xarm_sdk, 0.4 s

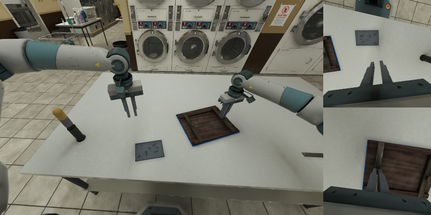R 655 -351 49, 0 0 -100, -34 94 0, 7. L 522 169 180, 0 0 -100, -34 94 0, 21. Base. Camera 138 4 602, 72 4 -70, 5 -100 0
right.set_servo_cartesian([655.0, -351.0, 48.8, -180.0, 0.1, -159.8])
right.set_gripper_position(47)
left.set_servo_cartesian([522.2, 168.9, 179.7, 179.8, -0.1, -159.9])
left.set_gripper_position(140)
base.move(0.0, 0.0, 0.0)

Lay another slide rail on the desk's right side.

right.set_servo_cartesian([655.0, -350.6, 38.9, -179.9, -0.4, -159.8])
right.set_gripper_position(0)
base.move(0.0, -0.1, 0.0)
